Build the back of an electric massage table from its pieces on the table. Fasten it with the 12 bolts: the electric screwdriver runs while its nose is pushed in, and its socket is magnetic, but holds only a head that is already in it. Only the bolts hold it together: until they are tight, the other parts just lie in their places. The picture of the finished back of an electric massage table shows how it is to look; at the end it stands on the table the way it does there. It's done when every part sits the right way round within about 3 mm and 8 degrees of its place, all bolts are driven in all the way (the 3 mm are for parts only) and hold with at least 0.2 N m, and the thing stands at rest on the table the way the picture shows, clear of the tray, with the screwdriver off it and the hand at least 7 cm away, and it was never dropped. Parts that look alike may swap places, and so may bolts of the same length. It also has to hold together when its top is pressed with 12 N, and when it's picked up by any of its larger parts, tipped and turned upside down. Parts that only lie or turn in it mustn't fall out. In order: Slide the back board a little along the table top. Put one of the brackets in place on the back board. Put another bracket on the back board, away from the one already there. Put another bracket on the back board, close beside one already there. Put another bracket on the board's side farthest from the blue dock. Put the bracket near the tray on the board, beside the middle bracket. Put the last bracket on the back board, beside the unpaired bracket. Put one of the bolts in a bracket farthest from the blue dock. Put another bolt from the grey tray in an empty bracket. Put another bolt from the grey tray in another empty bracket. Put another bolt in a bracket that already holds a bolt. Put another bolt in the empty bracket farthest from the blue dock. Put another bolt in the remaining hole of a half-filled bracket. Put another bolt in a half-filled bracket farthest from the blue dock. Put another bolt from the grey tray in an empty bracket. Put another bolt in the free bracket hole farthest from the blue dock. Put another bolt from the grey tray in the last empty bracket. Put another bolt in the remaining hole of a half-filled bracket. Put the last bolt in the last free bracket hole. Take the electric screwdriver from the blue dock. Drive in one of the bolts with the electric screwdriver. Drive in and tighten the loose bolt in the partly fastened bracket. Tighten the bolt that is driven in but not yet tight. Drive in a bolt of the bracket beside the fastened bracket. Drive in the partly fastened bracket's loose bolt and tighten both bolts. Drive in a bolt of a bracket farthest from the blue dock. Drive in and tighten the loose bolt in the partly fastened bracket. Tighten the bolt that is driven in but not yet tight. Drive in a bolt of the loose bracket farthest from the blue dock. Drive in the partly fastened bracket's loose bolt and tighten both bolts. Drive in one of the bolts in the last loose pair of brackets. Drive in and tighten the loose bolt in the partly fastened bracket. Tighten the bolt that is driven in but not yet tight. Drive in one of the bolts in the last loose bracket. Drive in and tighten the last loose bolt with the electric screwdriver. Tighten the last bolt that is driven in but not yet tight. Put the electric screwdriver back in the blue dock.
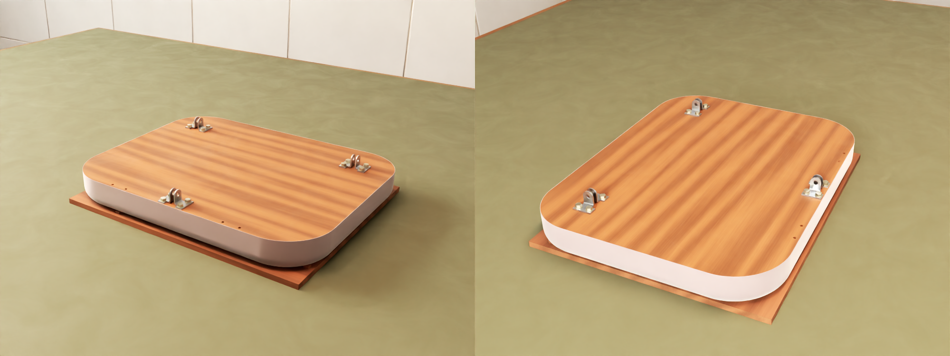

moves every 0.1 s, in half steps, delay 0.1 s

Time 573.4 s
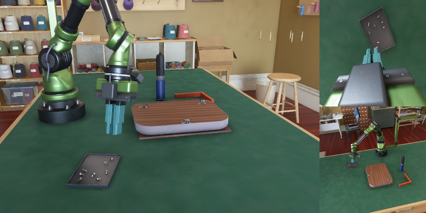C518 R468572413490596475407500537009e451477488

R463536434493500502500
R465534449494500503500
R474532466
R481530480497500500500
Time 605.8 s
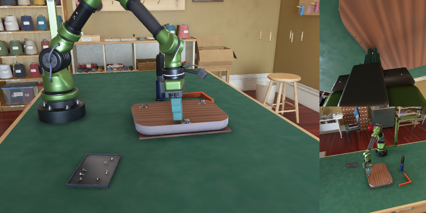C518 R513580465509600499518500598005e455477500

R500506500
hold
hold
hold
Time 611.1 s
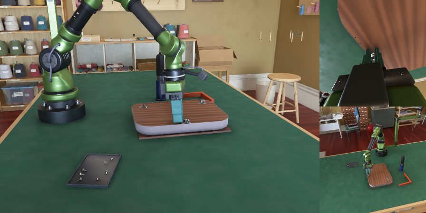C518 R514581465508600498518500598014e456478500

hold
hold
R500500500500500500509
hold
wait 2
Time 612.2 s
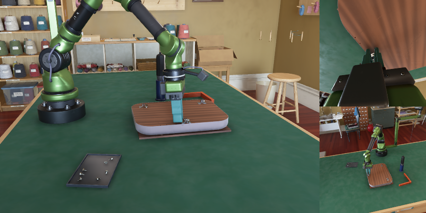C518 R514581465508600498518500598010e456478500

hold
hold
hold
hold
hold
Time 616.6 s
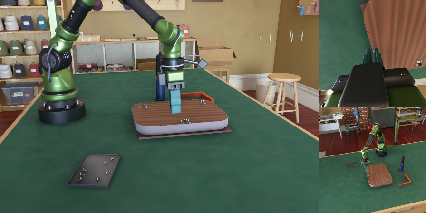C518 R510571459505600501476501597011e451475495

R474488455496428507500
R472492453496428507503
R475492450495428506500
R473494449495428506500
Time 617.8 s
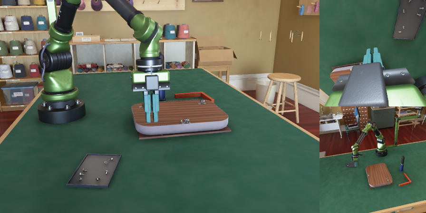C518 R492568429503599489404500473009e439473480

R470506459494428497500e482496490
R468508458494428495500e488500489
R469510456494428495500e489504485
R471510458494426495500e490506478
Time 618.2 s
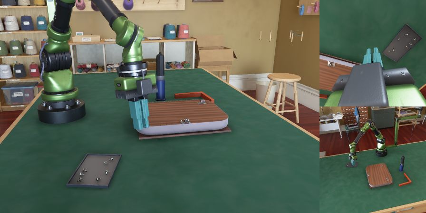C518 R485570420513599489431500428009e436473477

R471510460497426494500e492510474
R470510465497428494500e491512471
R469514466498428493500
R467514468498426493500
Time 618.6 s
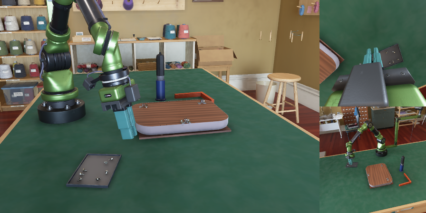C518 R479572412522598495478500403009e434476471

R466516472500426492500
R469518475501428493500
R472522475501430493500
R475526477500434494500
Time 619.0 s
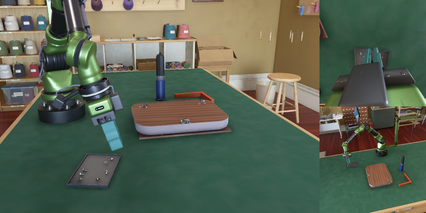C518 R472576406526596509530501405009e436483463

R475528480501442496500e527546467
R479526484503450497500e525544472
R484526488503458497500e520540475
R487524491503468497500
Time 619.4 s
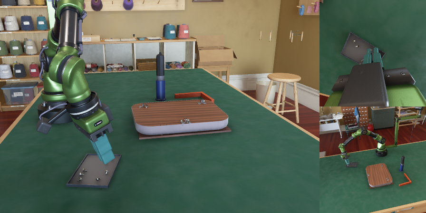C518 R467581402523595521565500424009e441492457

R490522493501478499500e509524487
R493516496500488500500
hold
hold
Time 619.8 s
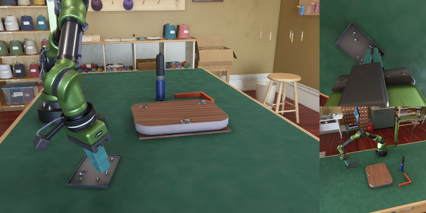C518 R465585400521595525575501434009e442496455

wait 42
R499502499
R499506499
R500510500e510506501
R500512500
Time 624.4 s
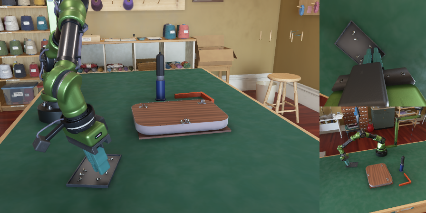C518 R465586400521595525575500434009e443496455

R500512500e511508502
R500510500
R500508500e511508502
R499506499
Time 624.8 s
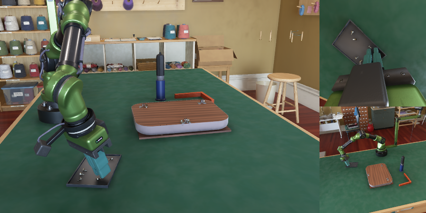C518 R465588400521595525575501434009e445498455

R500506500e513508504
hold
R501504501
R500504500
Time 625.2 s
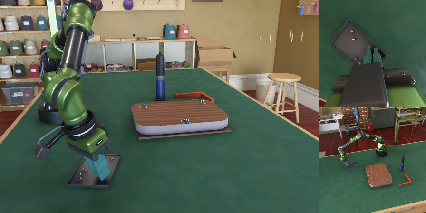C518 R465589400521595525575500434009e447499455

hold
R500502500
hold
R500502500500502500497
hold
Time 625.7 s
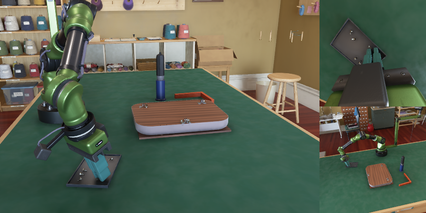C518 R465590400521595525575500434008e447499455

hold
R500502500500500500505
hold
R500502500500500500497
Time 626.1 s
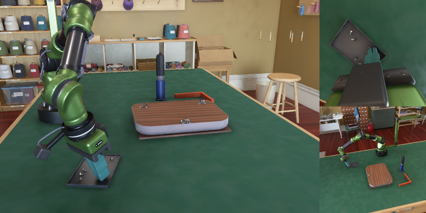C518 R465590400521595525575500434003e447499455

hold
hold
R500502500500500500505
hold
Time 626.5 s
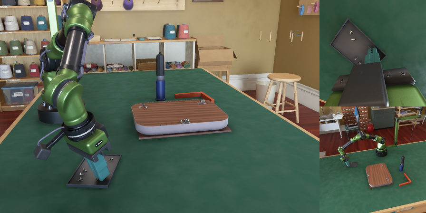C518 R465590400521595524575500434002e447499455

hold
hold
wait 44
R500496500
R500486500
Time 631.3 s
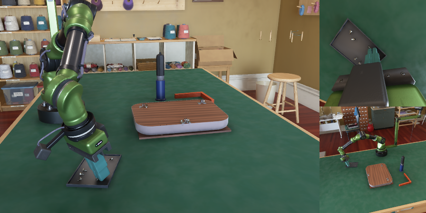C518 R465590400521595524575500434002e447499455

R499472504
R496460510
R497448524e499462531
R498438544
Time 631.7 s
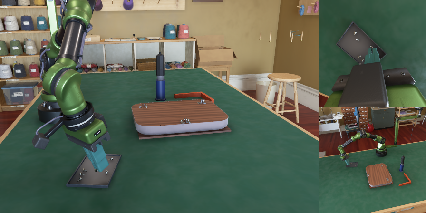C518 R465582403521595524575500434002e446494459

R499432564
R500434578
R504440585503504500500
R513446587503510500500e464434575
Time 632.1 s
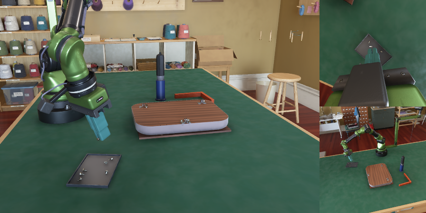C518 R465568418522595524574500433002e443479474

R519456587500516500500
R520466588500522500500
R523472591501530501500
R525474592501534501500
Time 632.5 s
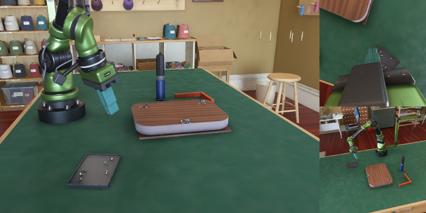C518 R469560437526595520562500421002e434467490

R529478593500538500500
R533484595501542499500
R537488593503544500500
R537492587501546501500
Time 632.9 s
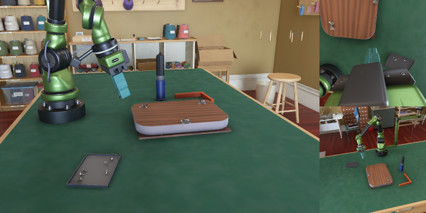C518 R476556457530595511536500407002e418461503

R535498583500548500500
R535504580501550499500
R535508577501552499500
R535512575503552500500
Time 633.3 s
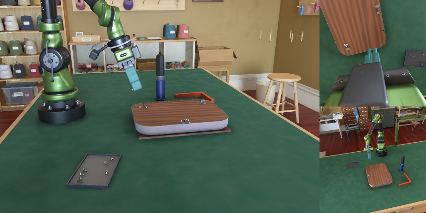C518 R484557475532595500501499400002e408460506

R535516572503550500500
R536522568501552499500
R539524565501554499500
R539532562501556499500
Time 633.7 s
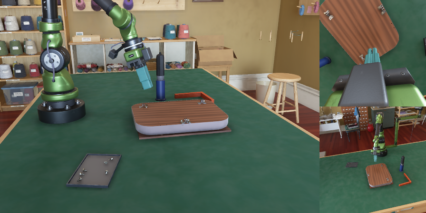C518 R492561489530594488464500407002e413460508

R540538557500558500500
R537544549503558500500
R535548539501552499500
R527544527501542499500
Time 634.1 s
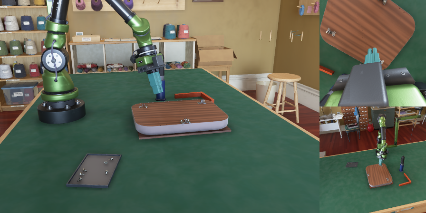C518 R500570500523595477430500428002e429463513

R519536520501532499500
R513530512501522499500
R509526505500514500500
R504520501500508500500
